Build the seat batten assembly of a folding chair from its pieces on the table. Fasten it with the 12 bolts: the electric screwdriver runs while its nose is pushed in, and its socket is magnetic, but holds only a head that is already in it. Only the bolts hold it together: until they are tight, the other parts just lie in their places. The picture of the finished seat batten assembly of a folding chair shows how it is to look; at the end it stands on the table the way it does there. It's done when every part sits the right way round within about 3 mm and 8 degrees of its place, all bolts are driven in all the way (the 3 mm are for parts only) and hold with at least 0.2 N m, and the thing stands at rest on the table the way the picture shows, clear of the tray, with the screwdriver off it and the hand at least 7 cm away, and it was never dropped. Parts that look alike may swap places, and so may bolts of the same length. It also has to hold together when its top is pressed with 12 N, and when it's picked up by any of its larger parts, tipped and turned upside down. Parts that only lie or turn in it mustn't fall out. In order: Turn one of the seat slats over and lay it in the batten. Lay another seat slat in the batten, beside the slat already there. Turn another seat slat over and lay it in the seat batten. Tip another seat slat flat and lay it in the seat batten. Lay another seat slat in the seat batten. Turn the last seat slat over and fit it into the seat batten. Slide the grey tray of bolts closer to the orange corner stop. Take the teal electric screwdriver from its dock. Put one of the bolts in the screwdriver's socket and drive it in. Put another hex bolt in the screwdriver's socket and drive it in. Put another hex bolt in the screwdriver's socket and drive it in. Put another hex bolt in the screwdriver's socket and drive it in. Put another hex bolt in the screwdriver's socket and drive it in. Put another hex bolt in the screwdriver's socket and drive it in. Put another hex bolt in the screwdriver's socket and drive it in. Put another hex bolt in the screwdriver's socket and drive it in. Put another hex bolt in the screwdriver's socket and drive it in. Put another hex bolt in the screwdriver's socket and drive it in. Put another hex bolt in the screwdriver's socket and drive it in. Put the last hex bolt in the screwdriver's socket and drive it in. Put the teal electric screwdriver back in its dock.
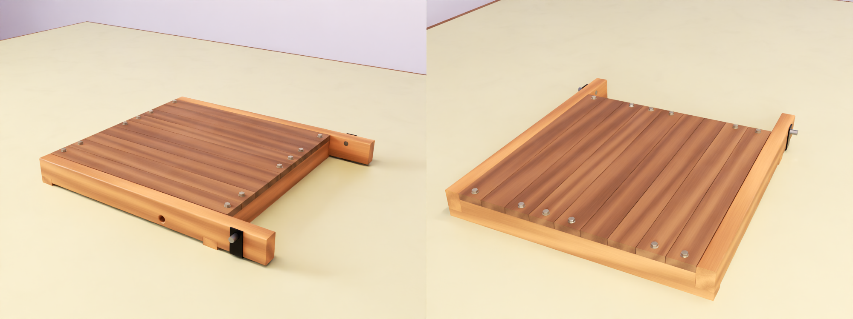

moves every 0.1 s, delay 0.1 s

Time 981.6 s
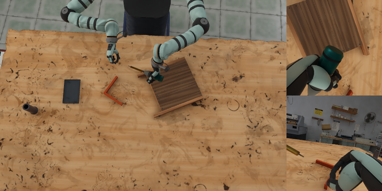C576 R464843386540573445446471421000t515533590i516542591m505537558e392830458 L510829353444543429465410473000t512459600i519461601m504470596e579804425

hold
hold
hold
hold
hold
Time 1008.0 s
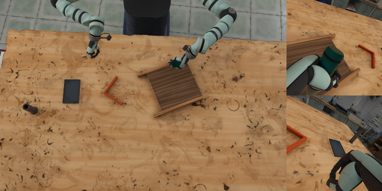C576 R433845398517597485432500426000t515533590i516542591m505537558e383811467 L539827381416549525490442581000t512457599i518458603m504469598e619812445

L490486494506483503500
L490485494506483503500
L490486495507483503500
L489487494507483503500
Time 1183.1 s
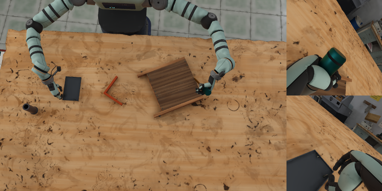C576 R383859345523597504518500402005t515527591i515553591m505537563e346827435 L574827340405509471473429565000t511456599i517460602m504470597e594817441

Li499510495
Li500511494
Li500510495
Li498508496
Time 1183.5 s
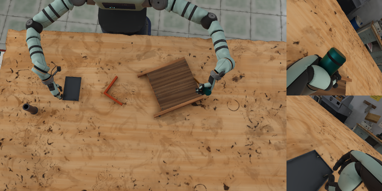C576 R383859345523597504518500402005t515527591i515553591m505537563e346827435 L574827340405509471473429565000t512456599i518461602m504470597e594817441

hold
Li499510495
hold
Lt508488494i499509495
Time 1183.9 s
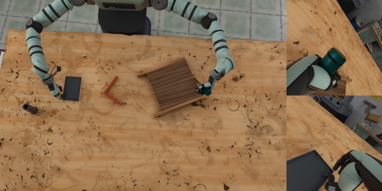C576 R383859345523597504518500402005t515527591i515553591m505537563e346827435 L574827340405509471473429565000t512456599i519461602m504470597e594817441

Lt507489494i498507497
Lt506489495i498505498
hold
Li498508496
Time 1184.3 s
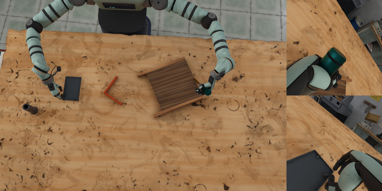C576 R383859345523597504518500402005t515527591i515553591m505537563e346827435 L574827340405509471473429565000t513455599i519460602m504469598e594817441

Li498507496
Lt506490495i497506497
Li497505498
Li497506497
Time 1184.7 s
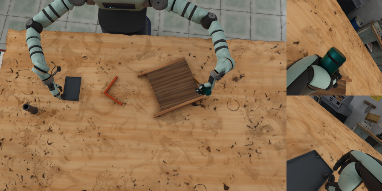C576 R383859345523597504518500402005t515527591i515553591m505537563e346827435 L574827340405509471473429565000t513455599i519459602m504469598e594817441

Li498509496
hold
Li497507497
Li496504499
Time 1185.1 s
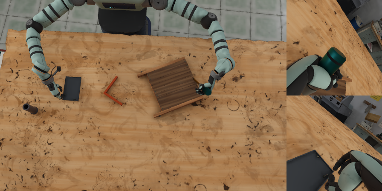C576 R383859345523597504518500402005t515527591i515553591m505537563e346827435 L574827340405509471473429565000t514455598i521460602m504469598e594817441

Li496506498
Lt506491496i497509495
Li497510495
Li499511494
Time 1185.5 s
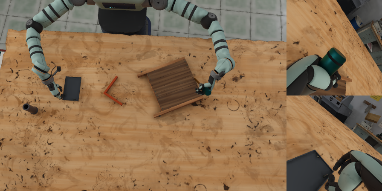C576 R383859345523597504518500402005t515527591i515553591m505537563e346827435 L574827340405509471473429565000t510456599i516459602m504470597e594817441

Rt500502500i500499500 Lt509489495i500512494
R499498501500498500500t500502499m500500499 L500499503m500501500
R499498500500496500500t500503499i500498499m500500498 L501501505i499510495
R500498499500492500500m500500497 L501501507i498508496
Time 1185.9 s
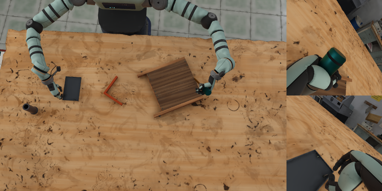C576 R383859345523597505521500402003t515529590i515552591m505537562e346827435 L574828341405509471473429565000t513456599i519460602m504469598e594818442

R500498498500489500500t500501500i500499500 L500501507i498507497
R500498498499486500500m500500498 L499501506m499503498
R500499498499483500500 L499501504t507490495i498508496
R500499498500482500500t500501500i500499500m500500499 L499501504i497507496
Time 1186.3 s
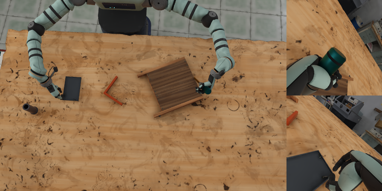C576 R383859343521597509541499409001t515530590i515551591m505537559e350828431 L575829343405509471473429565000t513455599i520460602m504469598e595818444

R500498497500482500500t500499501i500500501m500500502 L498500504
R500498497500482500500m500500502 Li498509495
R500498498500482500500 L499500503i498510495
R500498498500482500500t500499500m500500502 Lm500503498
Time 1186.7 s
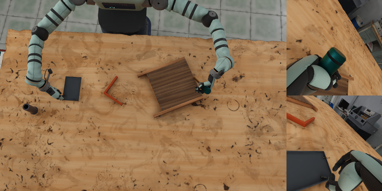C576 R383859341518597515568499427002t515529591i515551592m505537561e356828424 L574830343405510471473429565000t514455599i520460602m504469598e595818444

R500498498500483501500 Li498507497
R500499498500485501500 Li497504499
R500499499500487500500 Lt504491496i496505498
R500498500500491500500 Li496507497
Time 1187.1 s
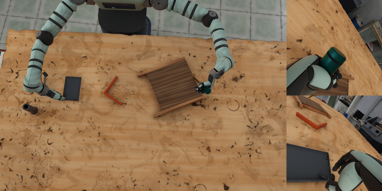C576 R383860340514597518581499442003t515528591i515551592m505536562e365825416 L574830343405510471473428564000t513455598i520459603m504470597e595818445

R500498501500495501500 Li497510495
R500498502500497501500
R500498502499499500500 Lm500502499
Li497506497
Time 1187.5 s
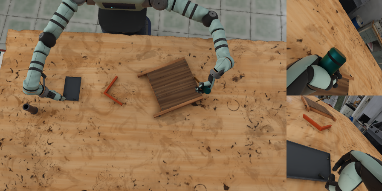C576 R383859339513597519585499447003t515528591i515551592m505536562e368824414 L575830343405510471473429565000t514455599i521460602m504470597e595818445

hold
hold
Li496507497
hold
Li497509496
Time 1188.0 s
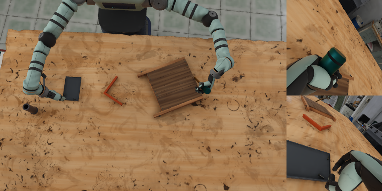C576 R383859339513597518584499446003t515528591i515551592m505536562e368824414 L575830343405509471473429565000t512455599i519459602m504469598e595818445

Li498511494
Lt507490495i499512494
Lt507490495i498510495
Li497508496
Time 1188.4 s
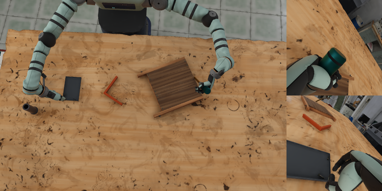C576 R383859339513597518584499446003t515528591i515551592m505536562e367824414 L575830343405509471473429565000t513455599i519460602m504469598e595818445

hold
Li498510495
Li500512493
Li500511494
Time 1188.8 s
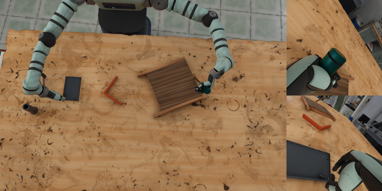C576 R383859339513597518584499446003t515528591i515551592m505536562e367824414 L575830343405509471473429565000t512456599i518460602m504470597e595818445

Li499509495
Li499508496
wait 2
Li498508497
Li498507497
hold
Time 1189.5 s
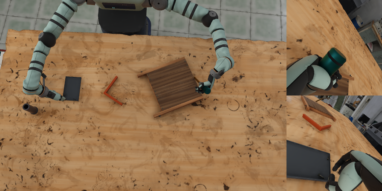C576 R383859339513597518584499446003t515528591i515551592m505536562e367824414 L575830343405509471473429565000t513455598i520460602m504469598e595818445

hold
hold
hold
hold
hold
hold
Lt505491496
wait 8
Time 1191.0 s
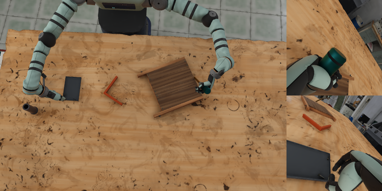C576 R383859339513597518584499446003t515528591i515551592m505536562e367824414 L575830343405509471473429565000t513455599i521460602m504469598e595818445

Li497508496
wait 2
Li496506497
L499494501
L500491499i497508496
L500490497i498510495
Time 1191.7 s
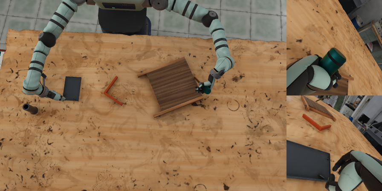C576 R383859339513597518584499446003t515528591i515551592m505536562e367824414 L575829343405509471473429565000t513455599i519460602m504469598e595818444

L499490496i497509496
Li497508496
Li499511494
Li498510495
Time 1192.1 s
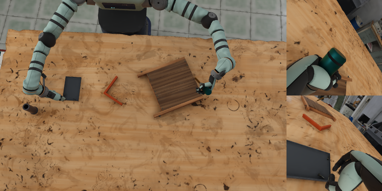C576 R383859339513597518584499446003t515528591i515551592m505536562e367824414 L575827341405509471473429565000t513456599i520461602m504469598e594817442

Li497507496
L499497502i498509495
hold
hold
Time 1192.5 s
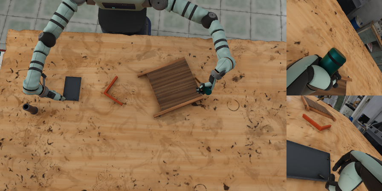C576 R383859339513597518584499446003t515528591i515551592m505536562e367824414 L575827341405509471473429565000t513456599i519461601m504469598e594817442

Li497507497
hold
Li498508496
Lt508490495i499511494
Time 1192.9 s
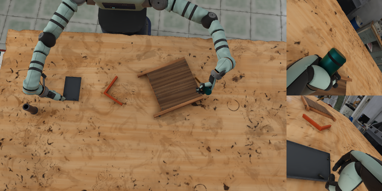C576 R383859339513597518584499446003t515528591i515551592m505536562e367824414 L575827341405509471473429565000t512456599i518460602m504469598e594817442

Lt507490495i498509495
Li497507497
Li497506497
Lt504491496i496505498m499503498
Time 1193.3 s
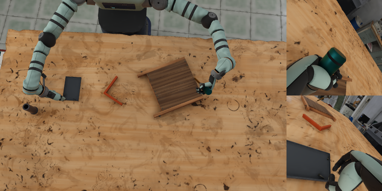C576 R383859339513597518584499446003t515528591i515551592m505536562e367824414 L575827341405509471473429565000t513455598i520460602m504469598e594817442

Lt505491496i497508496
Li497509495
hold
Li497507497
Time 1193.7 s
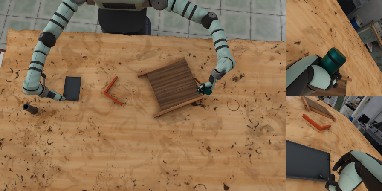C576 R383859339513597518584499446003t515528591i515551592m505536562e367824414 L575827341405509471473429565000t514456599i521461601m504469598e594817442

Li496505498m500503498
hold
Li497509496
Li497510495
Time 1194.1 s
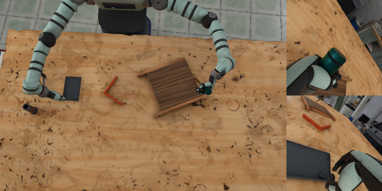C576 R383859339513597518584499446003t515528591i515551592m505536562e367824414 L575827341405509471473429565000t513455599i520460602m504470597e594817442

Li497508496
Li496506497
Li496507497
hold
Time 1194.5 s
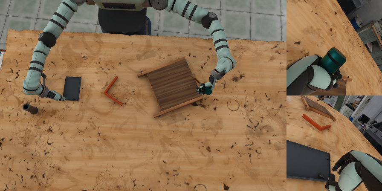C576 R383859339513597518584499446003t515528591i515551592m505536562e367824414 L575827341405509471473429565000t514455598i520460602m504470597e594817442

Li496509496m500502499
Li496509495
Li497510495
hold
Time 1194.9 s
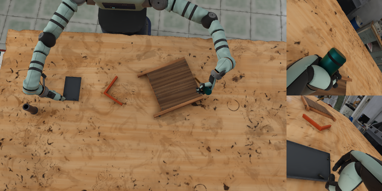C576 R383859339513597518584499446003t515528591i515551592m505536562e367824414 L575827341405509471473429565000t513455598i519460602m504470597e594817442

hold
Li499511495
Lt507490495i499511494
hold
Li499510495
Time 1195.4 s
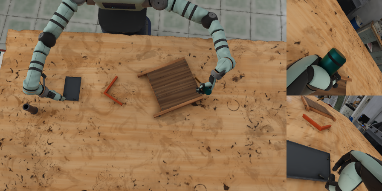C576 R383859339513597518584499446003t515528591i515551592m505536562e367824414 L575827341405509471473429565000t512456599i518461602m504470597e594817442

Li498509496
hold
Li498510495
hold
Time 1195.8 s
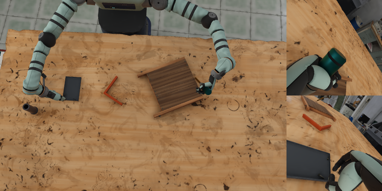C576 R383859339513597518584499446003t515528591i515551592m505536562e367824414 L575827341405509471473429565000t512456598i518460602m504470597e594817442

Li497509495
Lt505491496i496507496
Li496506497
Li497508496
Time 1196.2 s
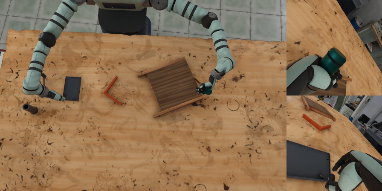C576 R383859339513597518584499446003t515528591i515551592m505536562e367824414 L575827341405509471473429565000t512455598i518460602m504470597e594817442

Lt507490496i499510495
Li497509496
Li497508496
Lt506490495i498510495
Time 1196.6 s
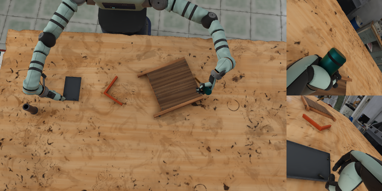C576 R383859339513597518584499446003t515528591i515551592m505536562e367824414 L575827341405509471473429565000t512456599i519460602m504470598e594817442

Li497509495
hold
Li499510495
Li500510495
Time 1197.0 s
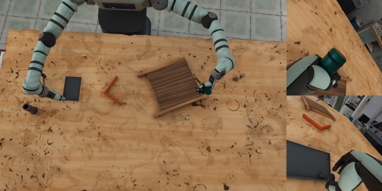C576 R383859339513597518584499446003t515528591i515551592m505536562e367824414 L575827341405509471473429565000t511456599i516460602m504470597e594817442

hold
hold
hold
Lt507490495
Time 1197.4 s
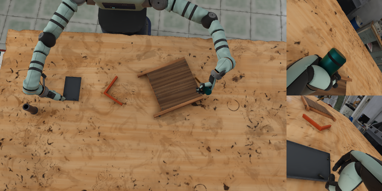C576 R383859339513597518584499446003t515528591i515551592m505536562e367824414 L575827341405509471473429565000t511456599i517460602m504470597e594817442

hold
hold
hold
hold
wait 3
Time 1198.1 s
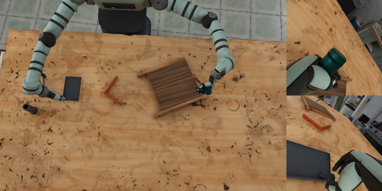C576 R383859339513597518584499446003t515528591i515551592m505536562e367824414 L575827341405509471473429565000t511456599i517460602m504470597e594817442

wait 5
Li499509495
hold
hold
Lt507490495
Li499508496
hold
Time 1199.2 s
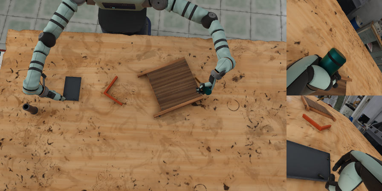C576 R383859339513597518584499446003t515528591i515551592m505536562e367824414 L575827341405509471473429565000t512455598i518461601m504470597e594817442

hold
hold
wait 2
R500499503
R502504506 L497499501
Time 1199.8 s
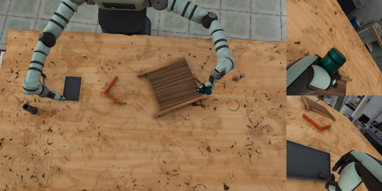C576 R383860339513597518584499446003t515528591i515551592m505536562e367824414 L575827341405509471473429565000t512455598i519461602m504470597e594817442

R504511508 L495501500
R503515509 L494502500
R502514509 L494502500
R501510506 L495501502
